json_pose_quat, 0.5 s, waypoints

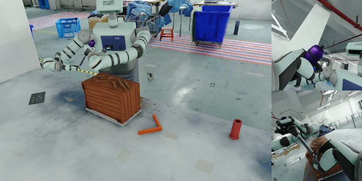R 484 -151 228, -50 82 -28, 83 55 11, 0, tips 16 34 89, 16 45 90, 5 38 52. L 420 -72 361, -100 -1 -3, 1 84 -54, 0, tips 10 -35 97, 17 -28 98, 5 -37 69. Base. Camera 1683 390 750, -86 -13 -49, -13 99 -4
{"right": {"position": [0.484, -0.151, 0.228], "rotation": [0.506, -0.349, -0.719, -0.324], "gripper": 0.000, "thumb": [0.016, 0.034, 0.089], "index": [0.016, 0.045, 0.090], "middle": [0.005, 0.038, 0.052]}, "left": {"position": [0.420, -0.072, 0.361], "rotation": [0.667, -0.199, -0.690, 0.200], "gripper": 0.000, "thumb": [0.010, -0.035, 0.097], "index": [0.017, -0.028, 0.098], "middle": [0.005, -0.037, 0.069]}, "base": [0.000, 0.000, 0.000]}

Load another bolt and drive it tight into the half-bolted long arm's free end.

{"right": {"thumb": [0.016, 0.042, 0.084], "index": [0.018, 0.036, 0.085]}, "left": {"position": [0.420, -0.077, 0.358], "rotation": [0.665, -0.200, -0.691, 0.200], "thumb": [0.026, -0.053, 0.089], "index": [0.021, -0.008, 0.083], "middle": [0.005, -0.036, 0.062]}}
